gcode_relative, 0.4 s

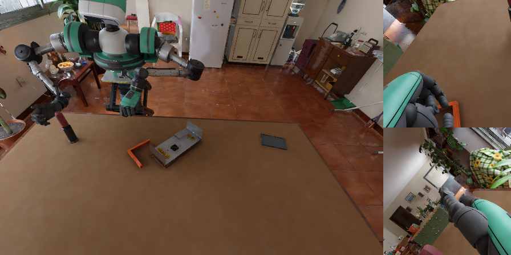R 495 -210 939, 70 71 7, 71 -70 10, 0, tips 64 95 80, 23 81 105, 5 84 111, -13 78 106, -32 68 91. L 448 148 933, 0 0 -100, -87 49 0, 1, tips 18 -35 106, 18 -59 108, 6 -43 74, -10 -41 66, -22 -39 60. Base. Camera 1153 422 1515, -74 5 -68, 0 100 7

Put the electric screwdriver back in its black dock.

T1 G91 G1 X-18.7 Y-19.8 Z-1.3
